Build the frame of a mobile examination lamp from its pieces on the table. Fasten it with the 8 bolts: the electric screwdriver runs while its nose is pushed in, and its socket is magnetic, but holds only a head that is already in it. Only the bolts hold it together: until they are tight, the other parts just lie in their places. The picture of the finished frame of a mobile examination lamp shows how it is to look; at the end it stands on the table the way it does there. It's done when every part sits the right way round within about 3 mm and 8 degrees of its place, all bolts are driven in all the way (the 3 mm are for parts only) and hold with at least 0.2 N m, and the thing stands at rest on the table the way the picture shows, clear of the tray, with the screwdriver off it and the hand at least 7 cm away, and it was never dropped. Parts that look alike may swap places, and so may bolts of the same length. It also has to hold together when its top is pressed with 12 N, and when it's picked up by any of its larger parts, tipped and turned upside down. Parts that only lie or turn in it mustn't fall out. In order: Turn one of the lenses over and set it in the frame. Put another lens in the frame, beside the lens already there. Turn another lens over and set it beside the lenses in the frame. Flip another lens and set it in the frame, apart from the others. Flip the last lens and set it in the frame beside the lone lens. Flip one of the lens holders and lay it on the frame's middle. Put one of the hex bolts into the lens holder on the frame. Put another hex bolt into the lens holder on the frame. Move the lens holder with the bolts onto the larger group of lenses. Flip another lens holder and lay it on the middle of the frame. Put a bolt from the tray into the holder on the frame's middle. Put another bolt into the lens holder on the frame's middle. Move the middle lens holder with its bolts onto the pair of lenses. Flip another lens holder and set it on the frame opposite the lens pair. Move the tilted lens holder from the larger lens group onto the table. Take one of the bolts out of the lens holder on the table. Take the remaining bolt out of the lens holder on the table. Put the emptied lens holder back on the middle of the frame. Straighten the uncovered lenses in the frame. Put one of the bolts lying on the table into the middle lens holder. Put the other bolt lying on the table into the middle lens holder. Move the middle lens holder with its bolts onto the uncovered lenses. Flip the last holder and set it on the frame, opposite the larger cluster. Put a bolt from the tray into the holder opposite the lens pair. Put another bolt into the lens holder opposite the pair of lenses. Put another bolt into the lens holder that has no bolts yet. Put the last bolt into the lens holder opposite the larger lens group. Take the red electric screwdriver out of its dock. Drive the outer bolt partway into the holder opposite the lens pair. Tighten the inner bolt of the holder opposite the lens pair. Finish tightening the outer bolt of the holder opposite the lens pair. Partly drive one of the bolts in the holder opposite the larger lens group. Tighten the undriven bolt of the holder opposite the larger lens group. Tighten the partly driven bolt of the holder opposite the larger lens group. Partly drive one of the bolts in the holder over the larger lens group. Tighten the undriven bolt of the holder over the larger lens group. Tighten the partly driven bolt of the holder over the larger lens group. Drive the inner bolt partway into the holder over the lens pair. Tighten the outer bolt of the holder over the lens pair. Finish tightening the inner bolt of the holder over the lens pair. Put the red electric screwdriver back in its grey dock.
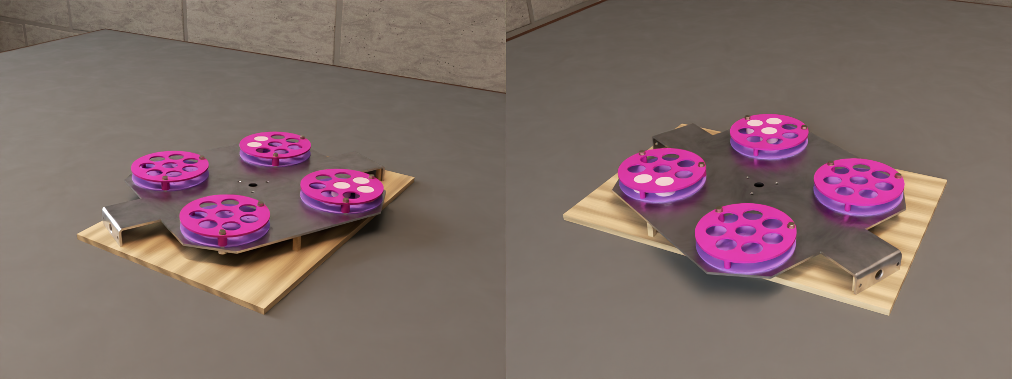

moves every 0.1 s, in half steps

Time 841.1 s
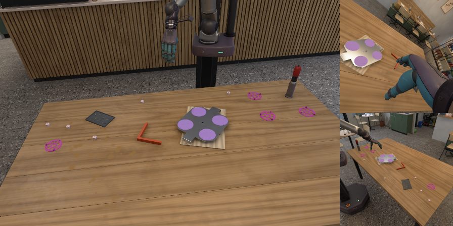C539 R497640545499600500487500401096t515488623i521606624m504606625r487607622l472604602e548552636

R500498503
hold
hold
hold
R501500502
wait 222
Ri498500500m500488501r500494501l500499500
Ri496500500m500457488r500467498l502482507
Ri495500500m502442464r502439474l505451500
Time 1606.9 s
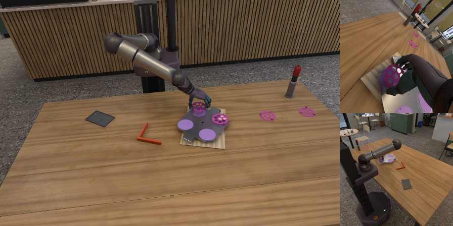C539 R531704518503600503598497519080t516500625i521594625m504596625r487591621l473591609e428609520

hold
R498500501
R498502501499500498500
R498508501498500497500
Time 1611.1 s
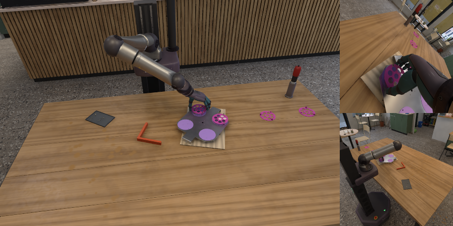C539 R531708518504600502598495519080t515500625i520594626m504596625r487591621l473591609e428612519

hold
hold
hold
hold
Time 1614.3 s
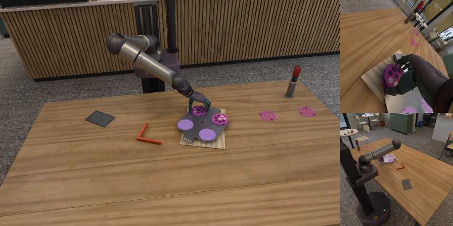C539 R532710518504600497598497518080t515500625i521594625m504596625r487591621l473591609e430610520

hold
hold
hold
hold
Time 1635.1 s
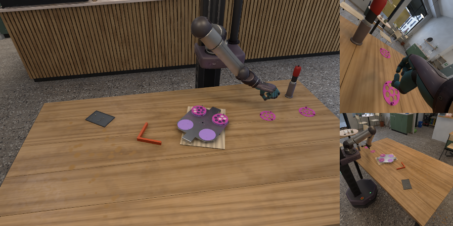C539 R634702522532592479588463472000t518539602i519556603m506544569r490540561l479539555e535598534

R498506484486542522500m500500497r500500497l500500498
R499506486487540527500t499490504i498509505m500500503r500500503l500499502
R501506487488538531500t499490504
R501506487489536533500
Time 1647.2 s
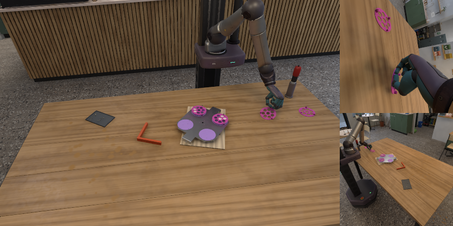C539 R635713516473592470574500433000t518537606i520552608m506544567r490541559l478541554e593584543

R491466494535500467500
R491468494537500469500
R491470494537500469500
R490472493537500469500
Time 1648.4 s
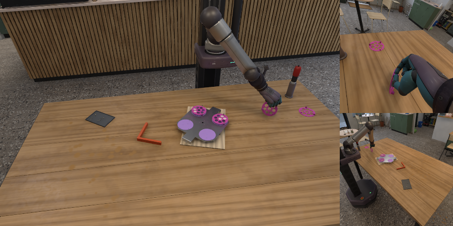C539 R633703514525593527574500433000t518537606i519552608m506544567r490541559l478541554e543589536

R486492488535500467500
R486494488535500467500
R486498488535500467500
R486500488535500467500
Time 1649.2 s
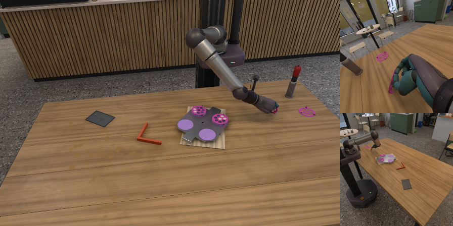C539 R630702511552562558574500433000t518537606i519552608m506544567r490541559l478541554e525612532

R486516488535500467500
R486518488535500470500
R487520489530500473500
R490518490525500480500
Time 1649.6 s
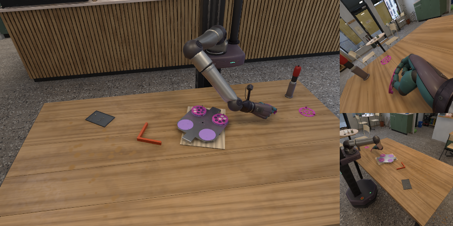C539 R628704509560544567574500433000t518537606i519552608m506544567r490541559l478541554e522626531

R494514495517500485500i501496498
R496510498
hold
Rt500503499i500497498
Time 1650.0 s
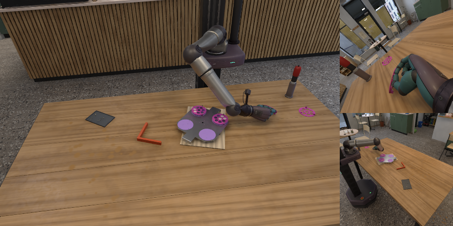C539 R628706508563535570574500433000t518537606i520552608m506544567r490541559l478541554e522632530

hold
hold
hold
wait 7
Rt500501499i500498499
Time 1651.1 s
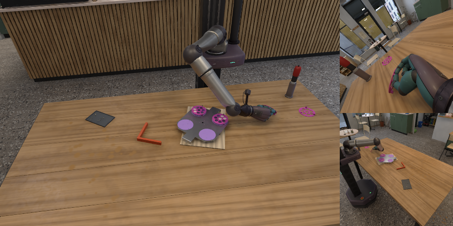C539 R628706508563535570574500433000t518537606i519552608m506544567r490541559l478541554e522632530

Rt500499500i500501500
R501500502t500497500i500503500
Rt500499500i500501500
R501504502498500501500t500495500i499508500m500500502r500500502l500499501
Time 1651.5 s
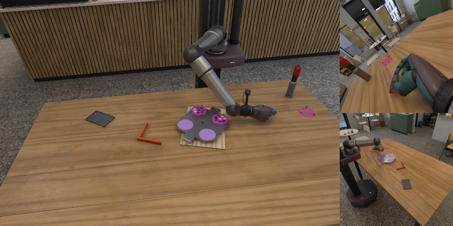C539 R628706508563535570574500433000t518535606i519554608m506544567r490541559l478541554e522632530

R502508503497500502500t500499500i499504500r500498503l500498503
R498514501490500507500t500498500i499506500m500501503r500498503
R496520498485500513500m500500502r500499503l501499503
R490522493477500519500m500500502
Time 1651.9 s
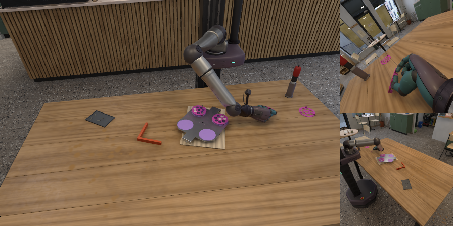C539 R628708508562539568574500433005t518533606i518561608m506545570r490540563l478539557e523631530

R487522489473500524500m500500502r500500502l501500502
R486522488468500528500m500500502r500500502
R489522488467500529500m500500502l500500501
R489522488465500530500m500500502r500501501l500500501
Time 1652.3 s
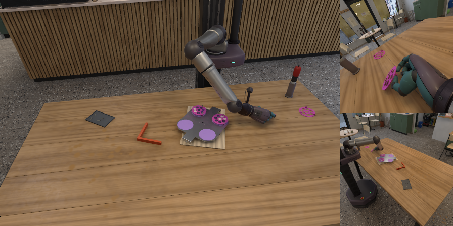C539 R626713506555557561574500433005t518533606i518562608m506544572r490540565l479539559e524625530

R490522490463500531500
R491522491463500531500m500499501
R493522493463500531500m500499501
R495522496465500530500
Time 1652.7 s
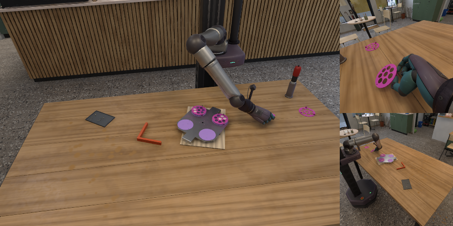C539 R624717504543576548574500433005t518533606i518562608m507544574r490540566l479539559e527618530

R496520498467500529500t500499500i500501500
R495516496472500526500t500498500
R495512496477500519500i500501500
R491508494485500513500t500497500i500503500
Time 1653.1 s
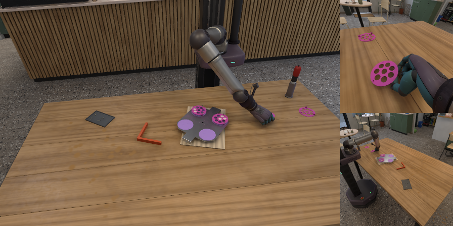C539 R623720503533587536574500433007t518531606i518562608m507543574r490540566l479539559e531612530

R489504491490500507500t500499500i500501500
R486502488t499496500i499504500
R485500486t500498500i500501500
R484500485t499495501i499505500
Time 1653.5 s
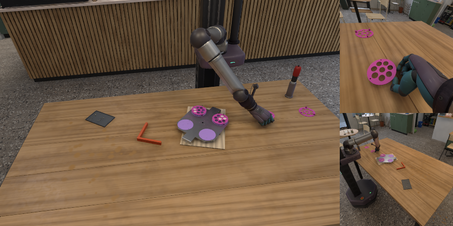C539 R621721501529590531574500433012t517528606i517566608m507543574r490540566l479539559e531611530

R483500483t500498500i500501500
R482500481t499495500i499505500
R482500481t500498500i500501500
R482498481t500496500i500505500
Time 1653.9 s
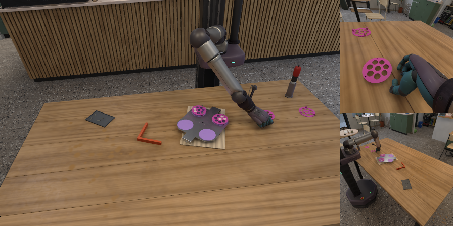C539 R618722498529591531574500433018t517524606i517570608m507543574r490540566l479539559e530611530

R482498481t500498500i500501500
R483498483t500496500i500504500
R485498486i499503500
hold
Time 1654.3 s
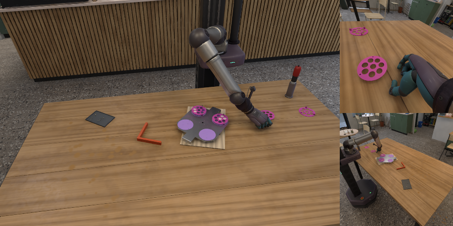C539 R615721495529591531574500433024t517520606i517574608m507543574r490540566l479539559e529611530

R495500496
hold
hold
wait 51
R498492501
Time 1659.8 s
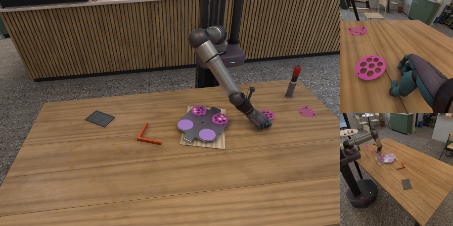C539 R615722494529591531574500433025t517519606i516575608m507543574r490540566l479539559e529612530

R498486501
R498470501
R500456500e513458511
R500444500
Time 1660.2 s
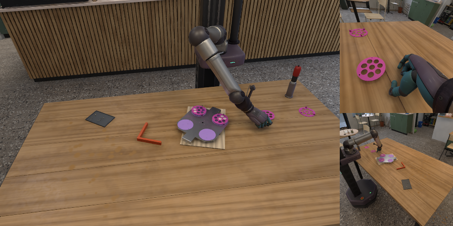C539 R615718494529591531574500433025t517519606i516575608m507543574r490540566l479539559e530608531

R500440500
R500448503
R500460503
R500474503
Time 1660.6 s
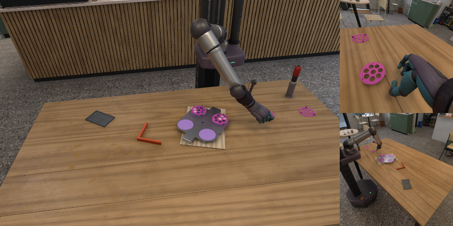C539 R615710494529591531574500433025t517519606i516575608m507543574r490540566l479539559e531601534

hold
hold
hold
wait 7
Ri500500501
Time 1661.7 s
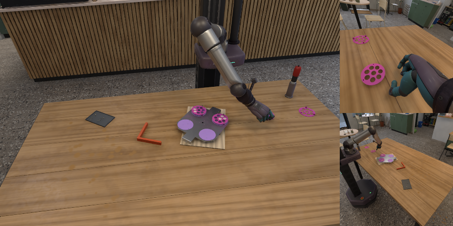C539 R615708494529591531574500433025t517519606i516575608m507543574r490540566l479539559e532599535

Rt500497507i500505508m499501508r500499503
Rt501488514i501516515m498510530r500497518l501496509
Rt501478516i504525514m498538547r497518546l500505534
Rt498476509i504520507m498559538r496557551l496535547
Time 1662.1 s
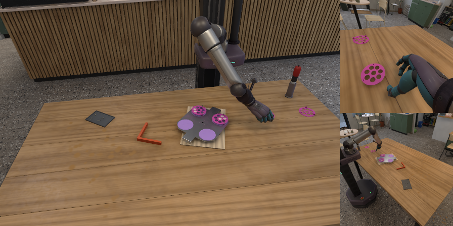C539 R615708494529591531574500433067t518501623i518599625m504567618r489547604l480538586e532599535

Rt499483502i504509501m500550517r497561533l490564531
Rt498492499i502504499m500522501r500543507l494554508
Rt499496499i501503499m500508499r501519498
Rm500504500l500511495
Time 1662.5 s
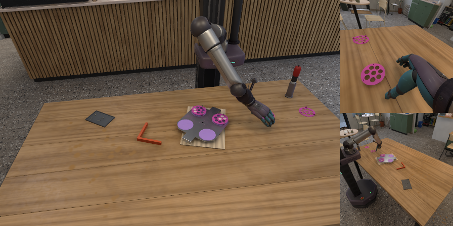C539 R615708494529591531574500433096t515489623i521605624m504603625r487603623l472598606e532599535

hold
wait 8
Rm500499500
R501500504498500501500
R504500509495502504500t500501501i500499501m500498500r500499500l501499501
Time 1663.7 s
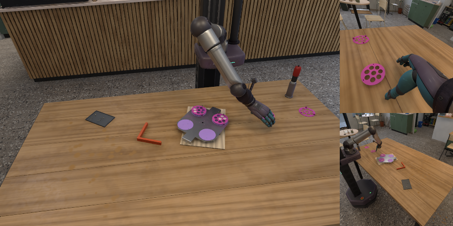C539 R615708494529591531574500433096t515488623i521606624m504606625r487606622l471604602e532599535

R512500521491502509500
R522498531487504512500t500503501i500497501m500497500r500497500l500498501
R532500541481506518500
R540500552476508522500t500503501i500499500m500498500l500499500
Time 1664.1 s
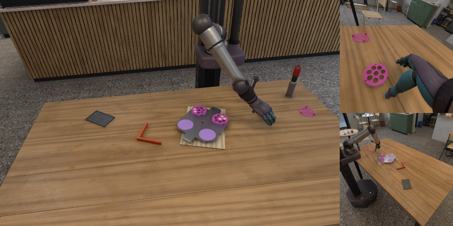C539 R617709497524594525573500432096t515491624i521601626m504603625r487603622l472600604e534596535

R545502559473508524500t500505501m500498500r500499499
R546502563472508526500t500501500m500499500
R542502558473508524500r500499500
R535502551476506522500
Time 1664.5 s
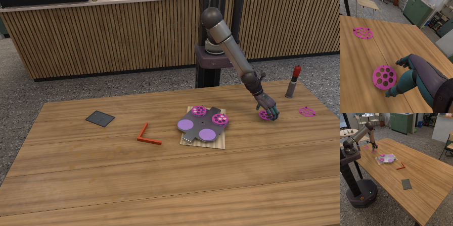C539 R624709506512599511570499428092t515493624i521597627m504602625r487602621l473598606e546589536

R527500540483504517500
R518500529487504512500
hold
R504498509
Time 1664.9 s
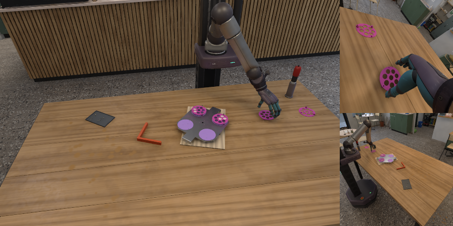C539 R628710510504600502568499427092t515492624i521597627m504602625r487602622l473598606e556585537

R501498504498500501500
hold
hold
hold
hold
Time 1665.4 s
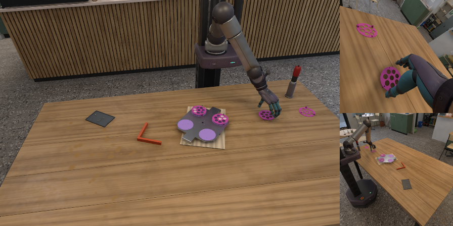C539 R628710511503600502568499427092t515492624i521597627m504602625r487602622l473598606e557585537

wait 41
R498502501
R498506501
R498514501
R498520501
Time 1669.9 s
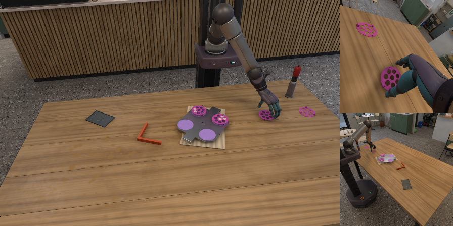C539 R628711511503600502568499427092t515492624i521597627m504602625r487602622l473598606e557586536

R498526501
R498528501
R498526501
R498520501
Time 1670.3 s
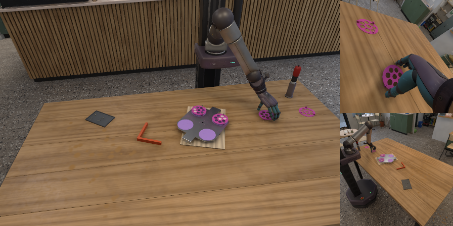C539 R628715511503600502568499427092t515492624i521597627m504602625r487602622l473598606e556590533

R498514501
R498508501
R498506501
R498502501
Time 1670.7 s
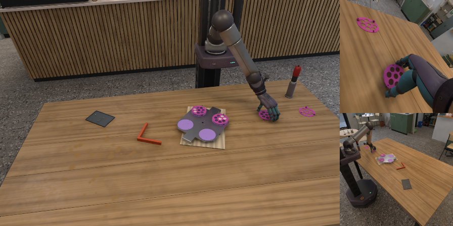C539 R628717511503600502568499427092t515492624i521597627m504602625r487602622l473598606e556592532

hold
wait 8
Rt500506500i500503498m500495500r500496500l499495502
Ri500495498m500489500r500489500
Rt500506500m500494500
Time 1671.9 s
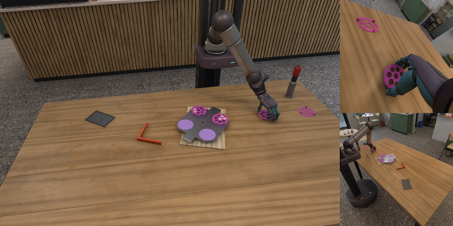C539 R628717511503600502568499427084t515497624i521596627m504596625r487596622l473591609e556593532

Ri500495498m500495500r500496500
Rt500506501i500507500m500499500l499504498
Rt500510501i500505501
Rt500508501i500502501
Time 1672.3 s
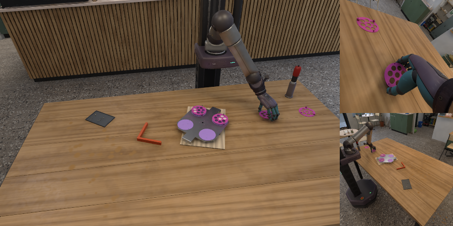C539 R628717511503600502568499427079t515503625i521599626m504594625r487592622l473590609e556593532

Rt500506500i500496500m500497500r500499500l500503499
Rm500496500
Rr500498500l500502499
Rt500506500i500495501m500497500r500497500l500499500
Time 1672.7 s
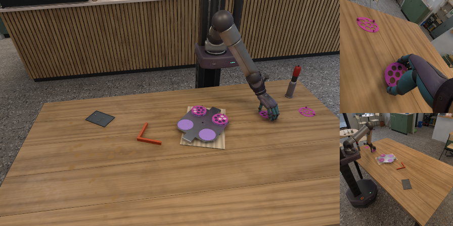C539 R628717511503600502568499427076t515503624i521597625m504591625r488591622l473592608e556593532

Rt500507500m500497500
Ri500495501r500498500l499501500
hold
hold
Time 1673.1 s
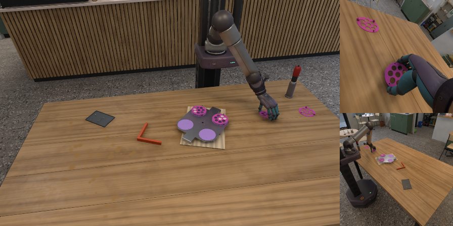C539 R628717511503600502568499427075t515504624i521597626m504590625r488588622l473589609e556593532

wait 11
Rt501507500
hold
hold
hold
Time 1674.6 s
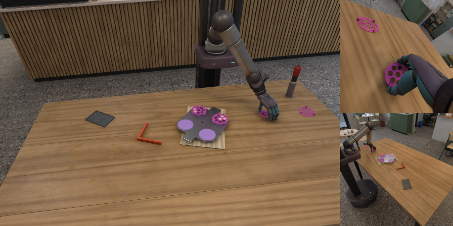C539 R628717511503600502568499427074t515504624i521597626m504589625r488588622l472590609e556593532

Rm500499500
Rt500506500i499496500
hold
hold
Rt500504501i500497501
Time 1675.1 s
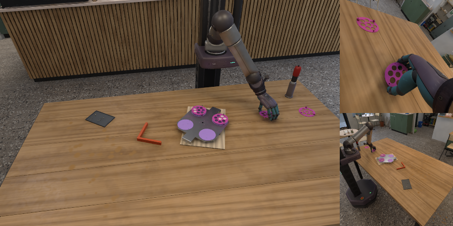C539 R628717511503600502568499427074t515504624i521596625m504589625r488588622l472590609e556593532

Rt500503501i500498501m501500500
Rt500502500
Rt500506500i500496501
Rt500507500i500495501m500499500
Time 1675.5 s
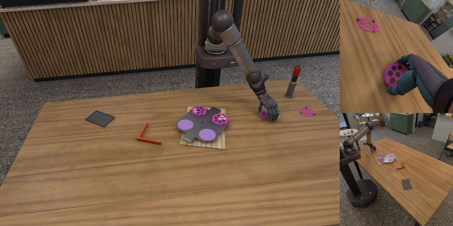C539 R628717511503600502568499427075t515504624i521597626m505590625r488588622l472590609e556593532

Rt500508500i500494500m499498500r500499500l500499500
hold
Rm500498500
Rt500506500i499497501
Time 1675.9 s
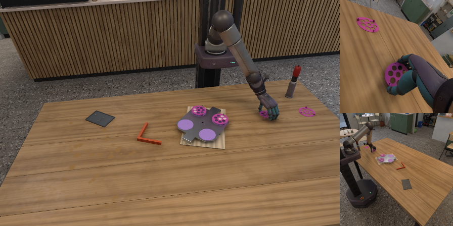C539 R628717511503600502568499427073t515504624i521595625m504589625r488587622l472589609e556593532

Rt500504500i499498501m500499500
Rt500503500
Rt500502500i500498500m500501500
hold
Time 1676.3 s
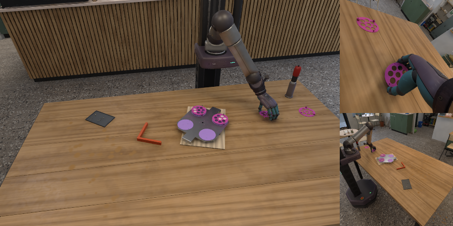C539 R628717511503600502568499427075t515503624i520596625m504589625r488587622l472589609e556593532

hold
Rt500502500m500499500
hold
Rt500501500
hold
Ri500499500
hold
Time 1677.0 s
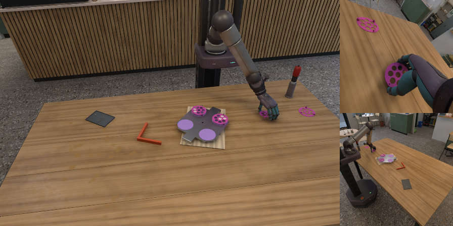C539 R628717511503600502568499427075t515503624i521596625m504589625r488587622l472589609e556593532

hold
Rt500501500i500500501
Rt500499500i500501500m500501500r500501500l500501500
Rt500496500i500503500m500504500r500504500l500503499
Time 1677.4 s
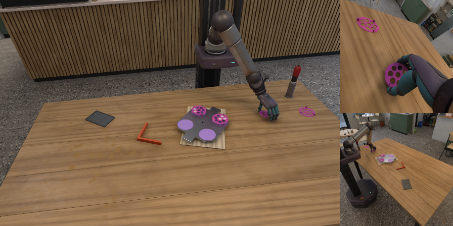C539 R628717511503600502568499427077t515502624i521598625m504590625r488588622l472590609e556593532

Rt500493500i500505500m500507500r500507500l500505498
Rt500490500i500505500m500511500r500513500l500511495
Rt500493500l500508496
Ri500499500
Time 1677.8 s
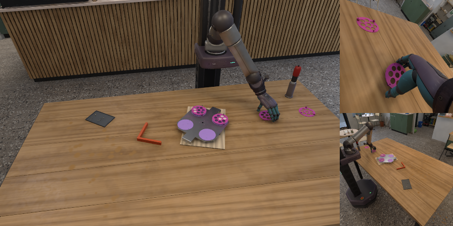C539 R628717511503600502568499427095t515492624i521603625m504601625r488601622l472600604e556593532

Rl500502499
Rt500501500
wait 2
Rl500499501
hold
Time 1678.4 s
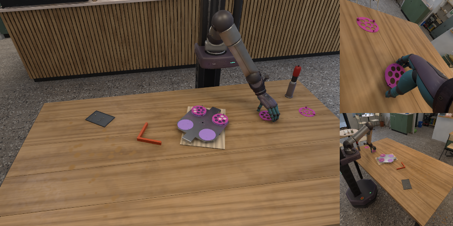C539 R628717511503600502568499427094t515493624i521602625m504601625r488602622l472601604e556593532

Rl500499500
hold
hold
Rl499503499
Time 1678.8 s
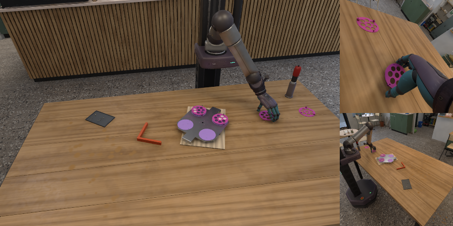C539 R628717511503600502568499427094t515493624i521602625m504601625r488602622l473597606e556593532

hold
hold
hold
R498496501
hold
